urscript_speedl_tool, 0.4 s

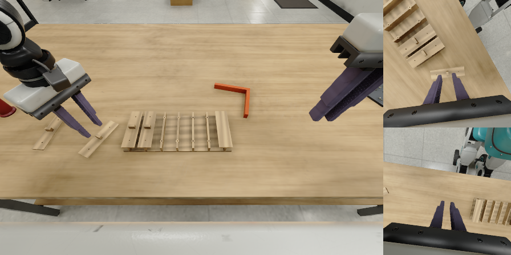R 268 241 205, 0 100 0, -100 0 0, 18. L -278 350 249, 0 100 1, -43 1 -90, 32. Base. Camera 408, 0 82 58, 100 0 0

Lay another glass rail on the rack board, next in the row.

speedl(in_tool([0.000, 0.000, 0.000, 0.00, 0.00, 0.00]), a=5) # right
rq_move(219) # right
speedl(in_tool([0.003, 0.003, 0.077, 0.00, 0.00, 0.00]), a=5) # left
rq_move(192) # left
set_base([0.000, 0.000, 0.000])
